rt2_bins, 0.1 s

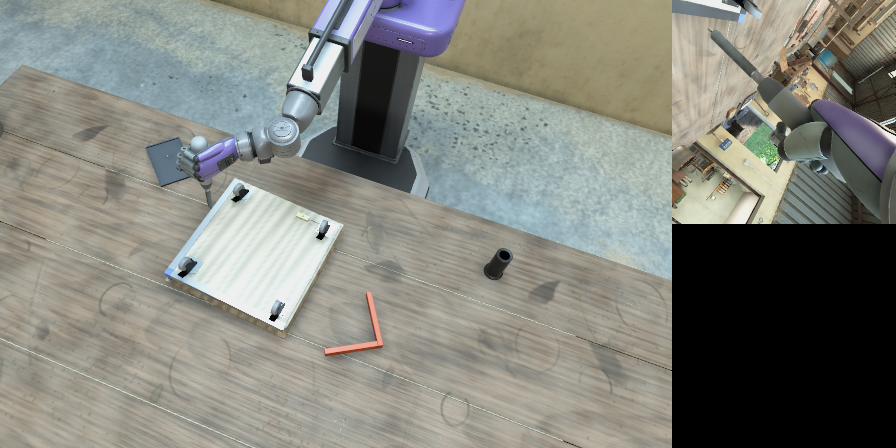R 733 -228 275, -5 -100 -4, 99 -4 -13, 0, tips 35 65 101, 19 32 74, 6 29 74, -8 26 68, -20 27 70. Base. Camera 1275 283 1107, -51 -14 -85, -35 94 5

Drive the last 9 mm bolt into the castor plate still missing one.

0 138 143 130 129 128 132 254 128 128 128 128 128 128 128 128 128 128 128 128 128 128 128 128 128 128
